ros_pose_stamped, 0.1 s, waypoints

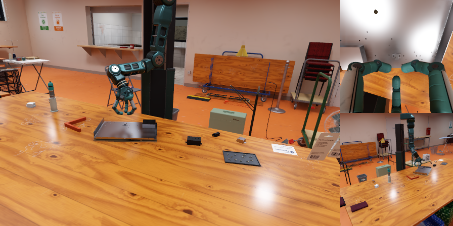R 246 -222 78, 0 0 -100, -60 -80 0, 25, tips 0 -21 136, 18 10 136, -18 10 136. Base. Camera 1385 -189 494, -92 18 -34, 17 98 5
pose: {position: {x: 0.2464, y: -0.2217, z: 0.0783}, orientation: {x: 0.948, y: -0.318, z: -0.001, w: 0.001}}
gripper: {position: 0.0249}
thumb: {thumb_x: 0.0000, thumb_y: -0.0209, thumb_z: 0.1361}
index: {index_x: 0.0180, index_y: 0.0104, index_z: 0.1362}
middle: {middle_x: -0.0178, middle_y: 0.0103, middle_z: 0.1364}
base: {forward: 0.0000, left: 0.0000, turn_left: 0.000}

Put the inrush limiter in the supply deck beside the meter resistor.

pose: {position: {x: 0.2464, y: -0.2217, z: 0.0780}, orientation: {x: 0.947, y: -0.323, z: 0.000, w: 0.000}}
gripper: {position: 0.0874}
thumb: {thumb_x: 0.0000, thumb_y: -0.0595, thumb_z: 0.1550}
index: {index_x: 0.0515, index_y: 0.0297, index_z: 0.1550}
middle: {middle_x: -0.0522, middle_y: 0.0295, middle_z: 0.1551}
base: {forward: -0.0003, left: 0.0000, turn_left: -0.001}
